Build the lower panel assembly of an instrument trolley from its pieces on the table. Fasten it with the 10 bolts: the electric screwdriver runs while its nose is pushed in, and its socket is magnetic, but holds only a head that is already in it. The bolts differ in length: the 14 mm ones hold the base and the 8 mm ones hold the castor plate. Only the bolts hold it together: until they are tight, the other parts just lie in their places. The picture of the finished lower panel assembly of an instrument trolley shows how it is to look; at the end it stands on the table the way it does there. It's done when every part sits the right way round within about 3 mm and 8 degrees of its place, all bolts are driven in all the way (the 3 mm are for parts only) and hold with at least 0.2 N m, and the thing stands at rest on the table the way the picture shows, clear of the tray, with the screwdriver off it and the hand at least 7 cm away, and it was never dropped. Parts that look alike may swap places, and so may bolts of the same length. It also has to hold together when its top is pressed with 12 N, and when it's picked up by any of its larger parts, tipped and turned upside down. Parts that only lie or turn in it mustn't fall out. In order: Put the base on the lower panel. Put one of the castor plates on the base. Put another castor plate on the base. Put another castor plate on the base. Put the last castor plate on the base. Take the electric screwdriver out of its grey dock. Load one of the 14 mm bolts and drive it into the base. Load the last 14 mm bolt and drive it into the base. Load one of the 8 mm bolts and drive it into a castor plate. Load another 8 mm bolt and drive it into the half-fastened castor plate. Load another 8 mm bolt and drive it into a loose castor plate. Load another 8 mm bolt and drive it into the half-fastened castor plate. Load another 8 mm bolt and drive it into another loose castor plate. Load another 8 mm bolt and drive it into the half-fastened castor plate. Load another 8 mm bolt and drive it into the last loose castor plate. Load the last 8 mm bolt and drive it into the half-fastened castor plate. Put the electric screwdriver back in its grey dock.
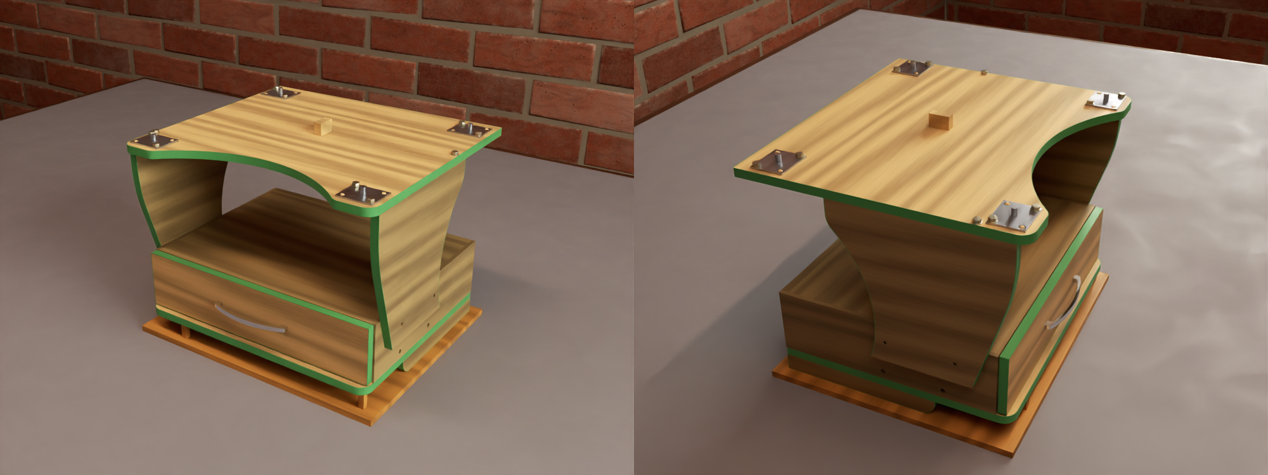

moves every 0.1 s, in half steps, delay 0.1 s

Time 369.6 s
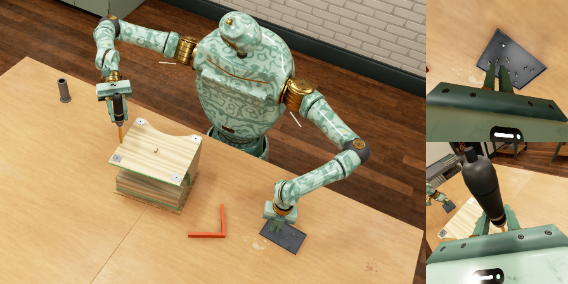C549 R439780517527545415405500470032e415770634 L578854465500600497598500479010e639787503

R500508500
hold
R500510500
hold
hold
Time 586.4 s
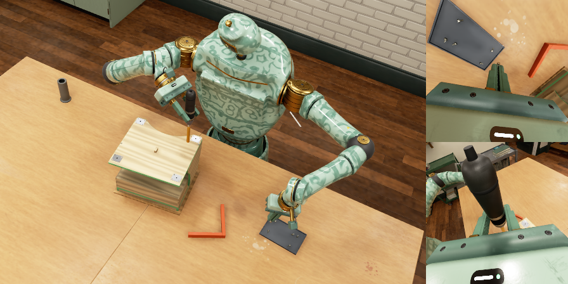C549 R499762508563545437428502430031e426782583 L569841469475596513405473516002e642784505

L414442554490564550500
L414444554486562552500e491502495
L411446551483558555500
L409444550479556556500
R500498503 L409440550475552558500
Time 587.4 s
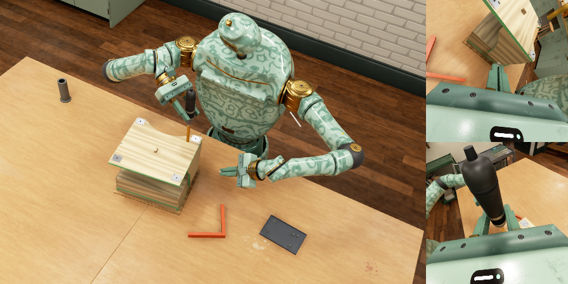C549 R499762508561545435427501432031e426781583 L524810496425555536511457589002e633789500

L422444548463526559500
L430452539467518551500
L441464530478512537500
L450480522488506519500
L457492518495502509500
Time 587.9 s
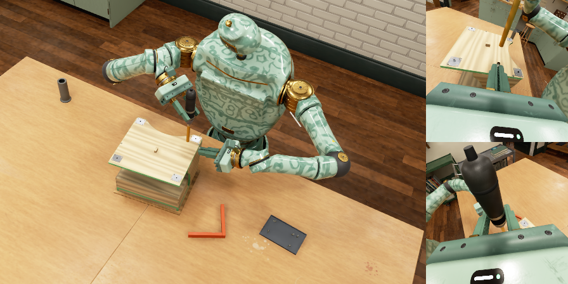C549 R499762508561545435427501432031e426782583 L506798508414529542543498590002e622796495

L464500519
L472502516
L482500511
L492500506
L499498501
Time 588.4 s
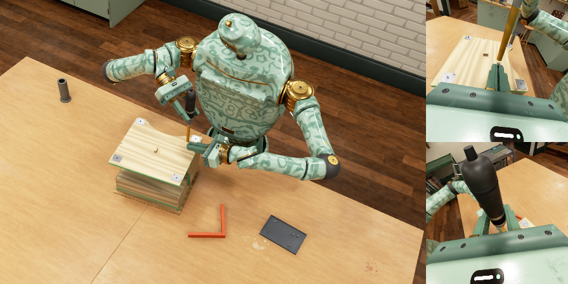C549 R499762508561545435427501432031e426782583 L497797511413527542544501590002e614797493

hold
hold
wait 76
R500498503499504499500
R499500501499516499500
R497502500500526500500
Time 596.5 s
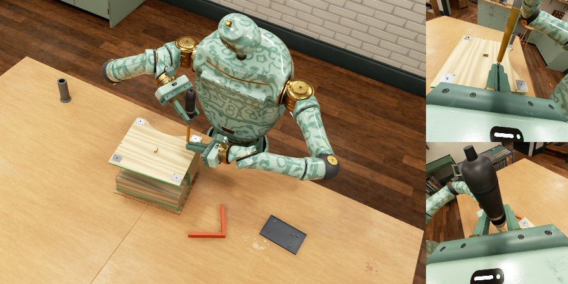C549 R499762508560545434425501433031e426782583 L497797511413527542544501590002e614797493

R497504500501534501500
R499506501500534500500
R499504501500526500500
R499502501500516500500
R499502501500514500500
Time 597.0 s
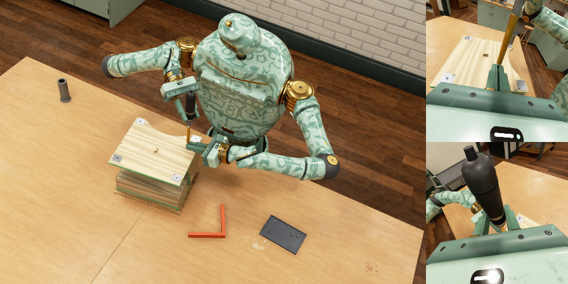C549 R498763508541545421411501455031e425777585 L497797511413527542544501590002e614797493

R499502501500514500500
R500500500500512500500
R500502500500512500500
R500502500500512500500
R501496501500498500500
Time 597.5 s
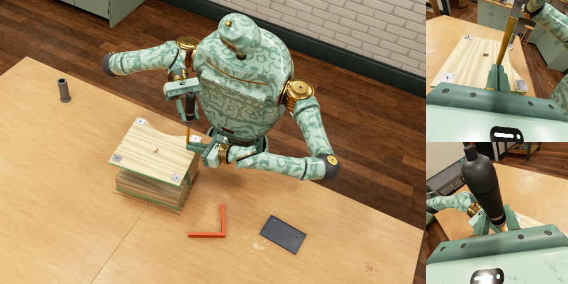C549 R497764507531545416406501466031e426775584 L497798511414527542544501590002e614797493

hold
hold
R500498503
hold
hold
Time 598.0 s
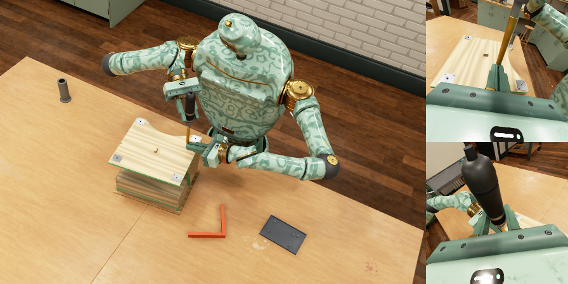C549 R497764507532545417407501464031e426775584 L497797511413527542544501590002e614797493

hold
L501498501
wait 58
R501498501500502500500 L501500501500500500514
L501500501500500500508
hold
R500496503
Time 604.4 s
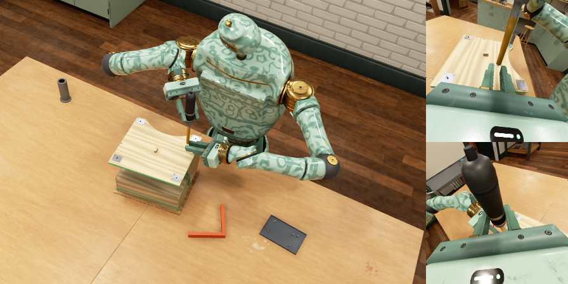C549 R497764507532546417406501465031e426774584 L497798511413527542544501590009e614797493

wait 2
L503496500
L510494498
L519492493
L533490487
L543490479496502499500
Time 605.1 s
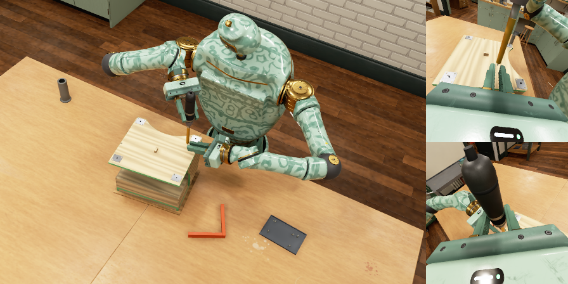C549 R497764507532545417406501465031e426774584 L499797510413527542544501590010e616797494

L551500473487502496500
R499498501 L556518467473506494500
R493500502 L563542463453512490500
R479500500 L570558455438520485500
R453502498 L577568451431526481500
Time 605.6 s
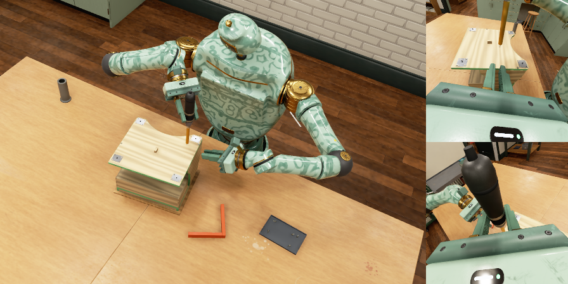C549 R497764507532545417406501465031e426775585 L512800503416539539548517586010e626795497

R429504498 L578568446431530478500
R412506499 L578568444432534477500
R406508499 L578564444436538475500
R405512498 L582562445439542472500e517472508
R404514496 L585562445442544469500
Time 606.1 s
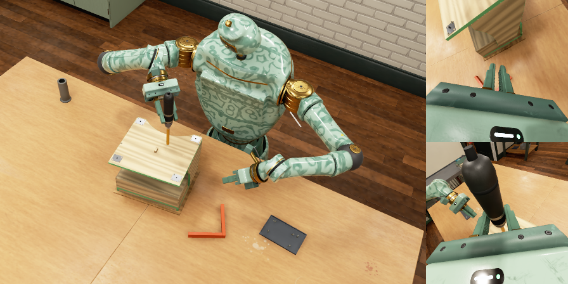C549 R478766506532545417406501465031e419781595 L533818489436572526574548548010e634790500

R401514494 L589564443446548467500
R399510492 L591566444450552466500
R398508491500498500500 L592566446453554463500
R402508492 L591564450458554460500
R411510495 L587558452464552459500
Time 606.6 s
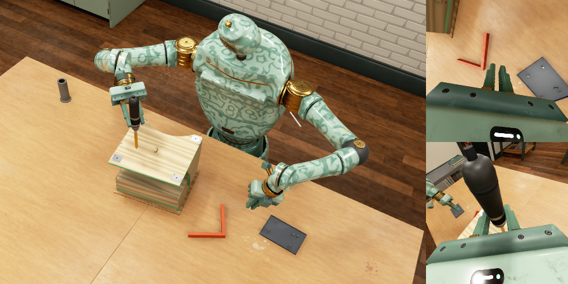C549 R452770504533546417407501464031e415787605 L556835474468594507594533489010e638786502

R428510499 L576552458471546463500
R453512501 L554548470480534471500
R476514500 L530544481488522481500
R493516499 L512540489
R499514501 L503532497
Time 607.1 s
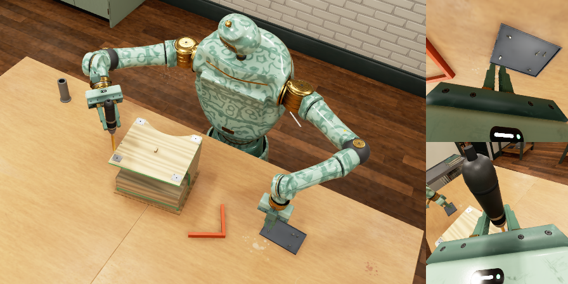C549 R435774503533546417407501464031e415789608 L572849464494600492587501451010e638786502

R503508503 L500520500
R503502503 L501508501
R503500503
L501500501
hold
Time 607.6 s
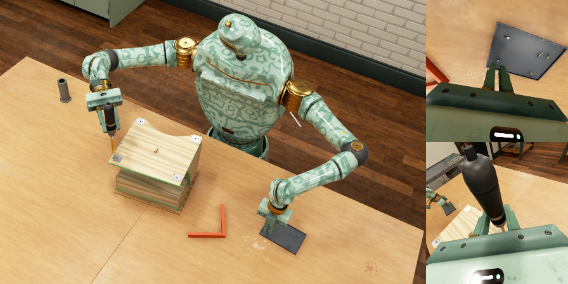C549 R435777503533546417407501464031e415790609 L572854464496600492587500451010e637788502

hold
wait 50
R503500503
R506502503
R503502503
R500502503
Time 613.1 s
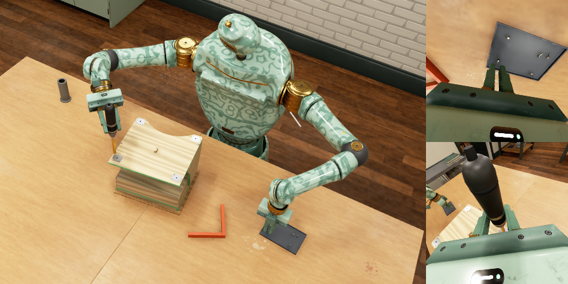C549 R436777503533546417407501464031e414791609 L572854464496600492587500451010e637788502

R500502503
R503502503
R503502503
hold
R501500501
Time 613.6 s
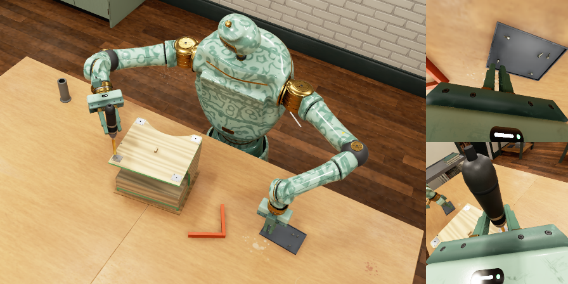C549 R436779503532546417407501464031e414791610 L572854464496600492587500451010e637788502

R501500501
R500500503
R500500503
R500502503
L500498500
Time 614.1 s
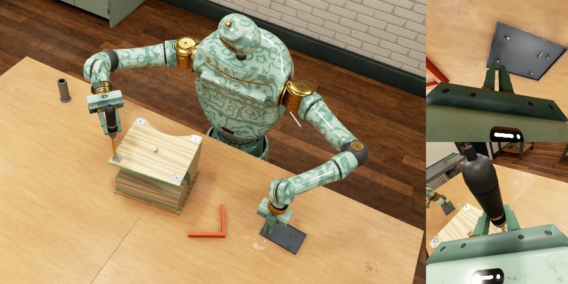C549 R436779503533545417407501464031e414792610 L572854464496600492587500451010e637788502

R501498501
hold
hold
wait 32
R500500503
R500504503
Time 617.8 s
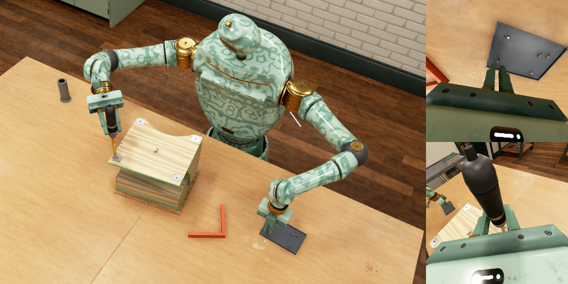C549 R436779503533546417407501464031e414792610 L572854463496600492587500451010e637788502

R501506501
R501508501 L501500501
R501508501
R501508501
hold
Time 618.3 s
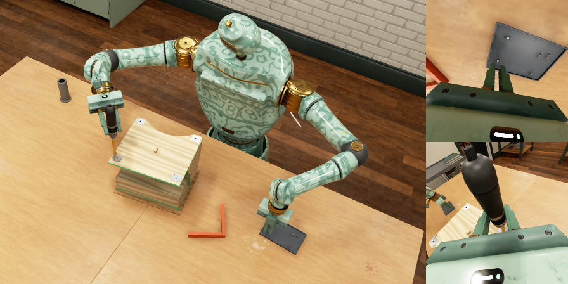C549 R436779504532545417407500464031e414792611 L573854464495600492587500451010e637788502

R500508500
R500510500
hold
hold
hold
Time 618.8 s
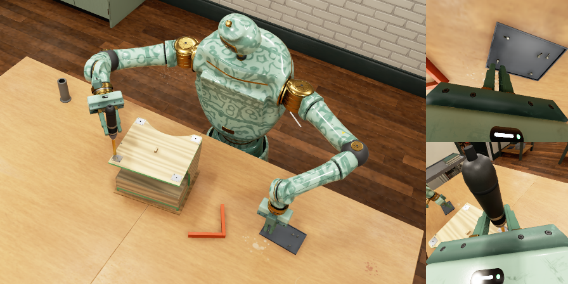C549 R436780504532545417407500464031e414793611 L573854464495600492587500451010e637788502

R500510500
hold
hold
hold
R501510499
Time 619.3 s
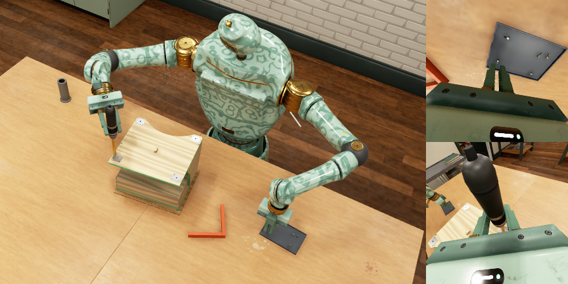C549 R436780504533545417407500464031e414793611 L573854464495600492587500451010e637788502

hold
hold
R500510500
hold
hold
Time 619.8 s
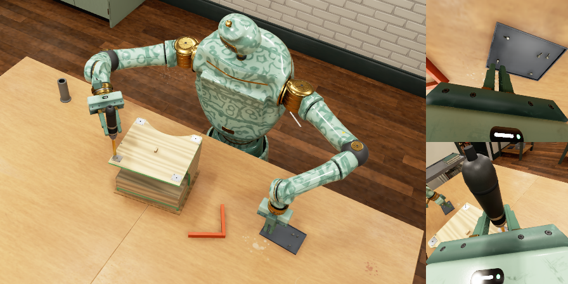C549 R436780504532545417407500464031e414793611 L573854464495600492587500451010e637788502

hold
hold
R501510499
hold
hold
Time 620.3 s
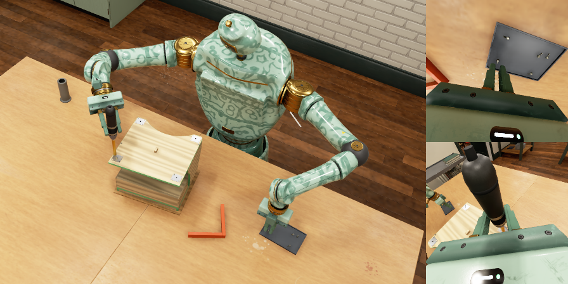C549 R436780504532545417407500464031e414793611 L573854464495600492587500451010e637788502

R500510500
hold
hold
hold
R501510499
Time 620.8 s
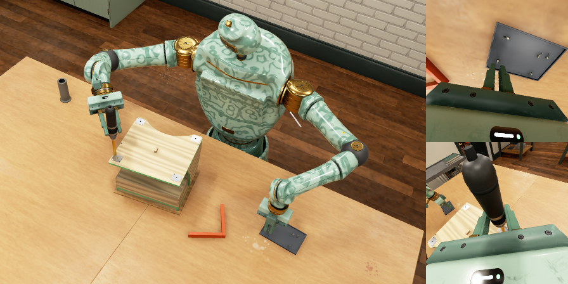C549 R436781504532545417407500464031e414793611 L573854464495600492587500451010e637788502

hold
hold
R500510500
hold
hold
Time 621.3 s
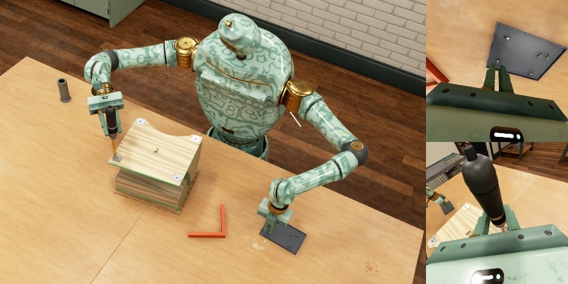C549 R436781504532545417407500464031e414793611 L573854464495600491587500451010e637788502

R500512500
hold
hold
R501512499
hold
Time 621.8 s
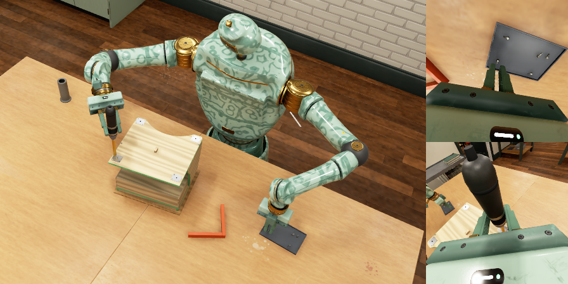C549 R436781504532544416407500464031e414793611 L573854464495600491587500451010e637788502

hold
Re502514491
hold
hold
L499498501
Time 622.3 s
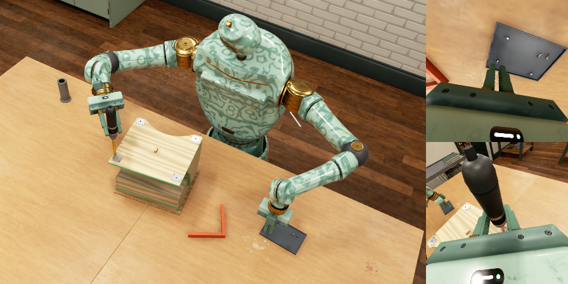C549 R436781504532545417407500464031e414794610 L573854464495600492587500451010e637788502

hold
hold
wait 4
R500508500
R501502501
R504488501
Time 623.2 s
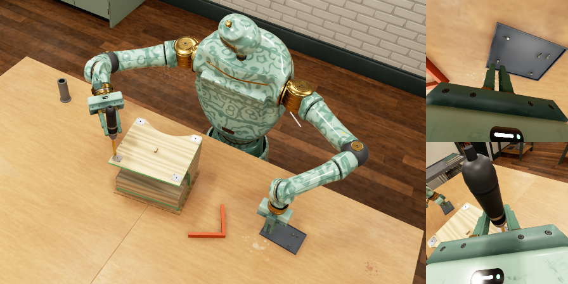C549 R436781504532545417407500464031e414795610 L572854464495600492587500451010e637788502

R509476502501498499500
R527470503503494497500
R553466507500490497500
R577474507500486500500
R592478508500480500500
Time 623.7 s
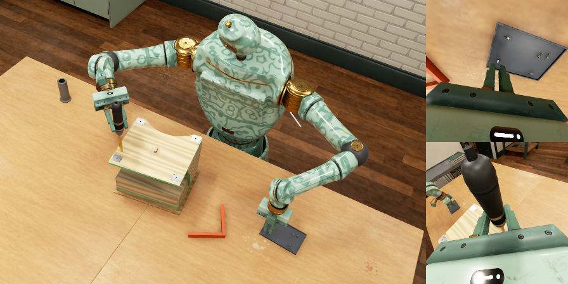C549 R443775504537546419409501459031e415792607 L572854464495600491587500451010e638788502

R604476507500478500500
R608472509500476500500
R611472509500476500500
R611472509500478500500
R611472509499478499500
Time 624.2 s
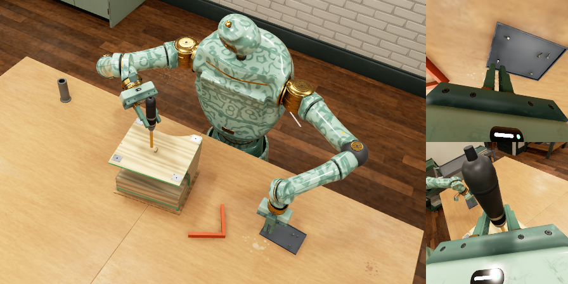C549 R471769506552546428419501442031e418789597 L572854464496600492587500451010e637788502

R608472509499478499500
R601474508497478500500
R587478508499480499500
R558484507499486499500
R530490506
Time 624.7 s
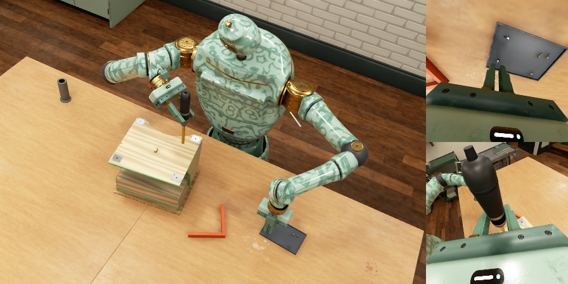C549 R497763508565545439431501427031e425784584 L572854464496600492587500451010e637788502

R510494504499498499500
hold
hold
hold
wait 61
L500502500496496502500
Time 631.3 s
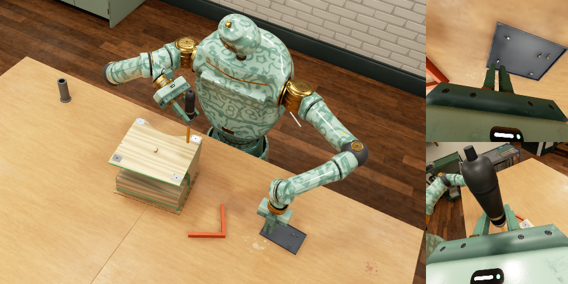C549 R499762508566545440432501426031e426784582 L572854464496600492587500451010e637788502

L501504499492494503500
L501504499490492505500
L501504499490492505500
L501504501493492505500
L501504501492492503500
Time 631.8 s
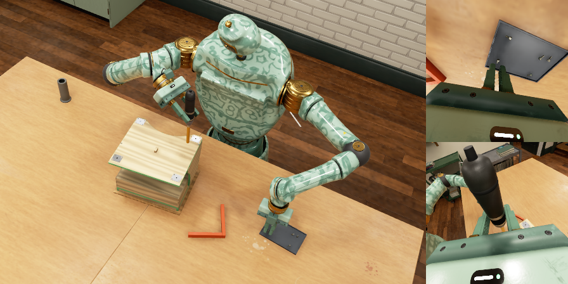C549 R499762508566545440432501426031e426784582 L573855463493599484590499456010e639789503

L501502499490492505500
L501504499492494503500
L501506501496496502500
L501510501
L500508500
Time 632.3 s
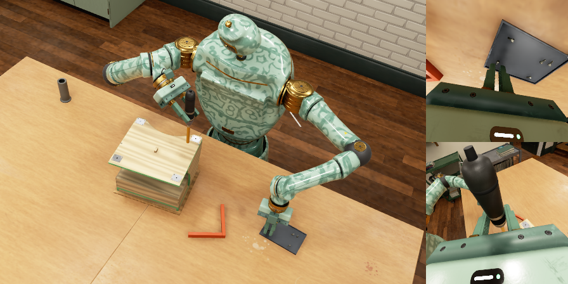C549 R499762508566545440432501426031e426784582 L573857463492597478592499461010e641790504

L500504500
L501502501
L501502501
L500502503
L499502501
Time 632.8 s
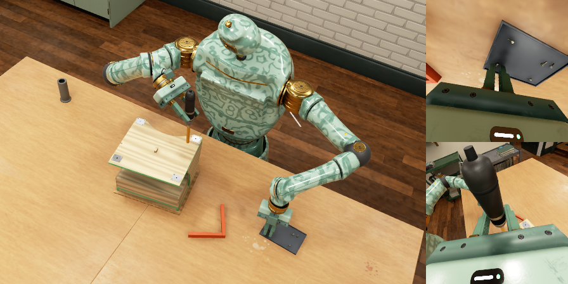C549 R499762508566545440432501426031e426784582 L573858463492597478592499461009e641790504

hold
L500498500
hold
hold
L500498503
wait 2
L501500501500500500497
hold
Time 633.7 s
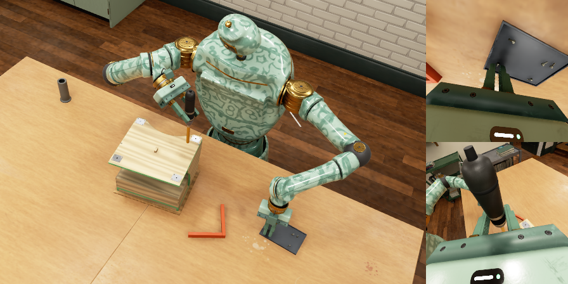C549 R499762508566545440432501426031e426784582 L572858463492597478592499461010e641790504

L501498501500500500497
hold
hold
hold
hold
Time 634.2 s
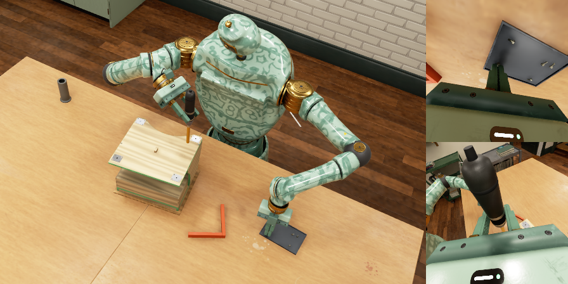C549 R499762508566545440432501426031e426784582 L573858463492597478592499461002e641790504

L499500501500500500507
hold
hold
L501498501500500500507
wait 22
L500498500499500501490
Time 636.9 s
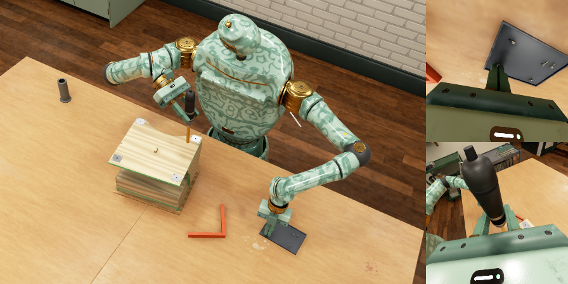C549 R499762508566545440432501426031e426784582 L573858463492597479592499461002e641790504

L501496501
L500492503500500500500
L500480503
L497466503
L489456509504496504500
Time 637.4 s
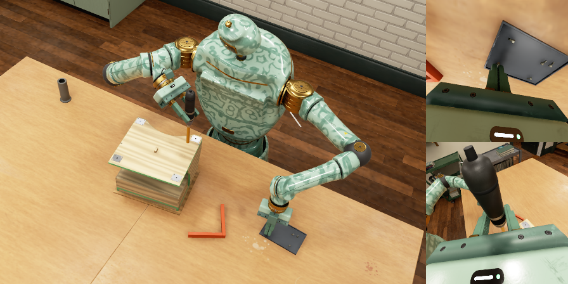C549 R499762508566545440432501426031e426784582 L573857463491597478592499461002e641790504

R500496503500498500500 L474454517512492508500
R502494504500492500500 L452452527522484512500
R502494504500486500500 L432450536532478518500
R502496504500482500500 L420444544538474521500
R502496504500482500500 L418440550542472519500
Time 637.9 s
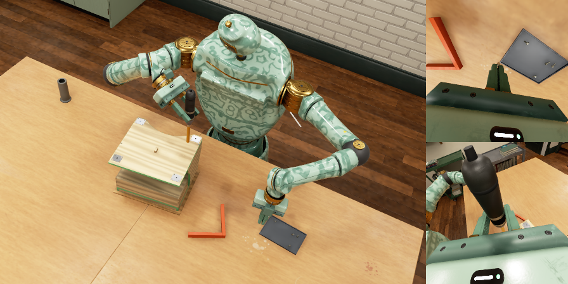C549 R499762508569545444436501423031e427784581 L563845468485598491595513472002e637787502

R500496506500486500500 L416438551545472516500
R502496504500490500500 L416436548546472515500
L416436545547472513500
L419438542546472512500
L420438544549474509500
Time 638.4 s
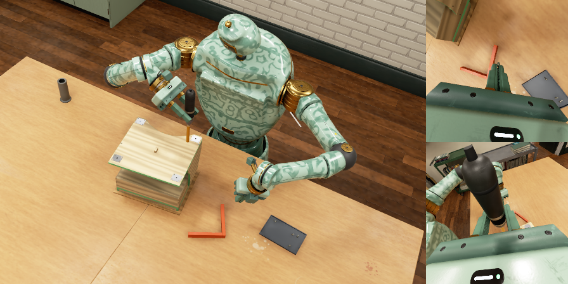C549 R499762509575545452446501416031e428784580 L541828481469592524595530507002e624786495

L420438549550476507500
L419438551550478505500
L419438548550478502500
L422438545552480499500
L426436543552482499500e437504495
